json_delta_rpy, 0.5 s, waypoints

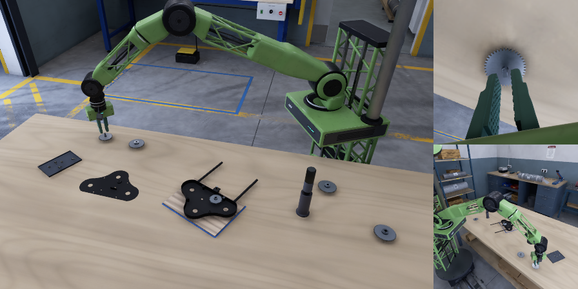R 1045 -192 35, 0 1 -100, 96 29 0, 16. Base. Camera 897 1222 923, -21 -78 -59, -96 26 0

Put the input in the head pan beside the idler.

{"arm": {"position": {"x": -1.1, "y": -0.5, "z": -28.0}, "rotation": {"roll": 0.0, "pitch": 0.0, "yaw": 5.4}}}
